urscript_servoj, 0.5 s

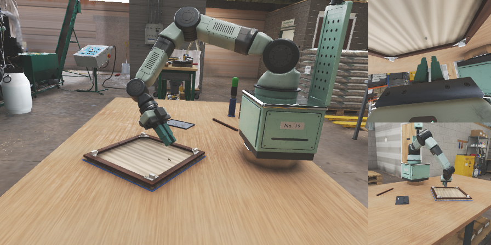R joints 26 70 34 93 -4 61 -137, 381 61 79, -56 49 -67, -66 -76 0, 13. Camera 373 879 396, -4 -96 -29, -100 3 5
servoj([0.4508, 1.2233, 0.5999, 1.6297, -0.0732, 1.0675, -2.3834])
rq_move(221)

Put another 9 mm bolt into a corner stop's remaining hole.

servoj([0.4725, 1.3794, 0.6077, 1.4652, -0.0361, 1.2293, -2.4331])
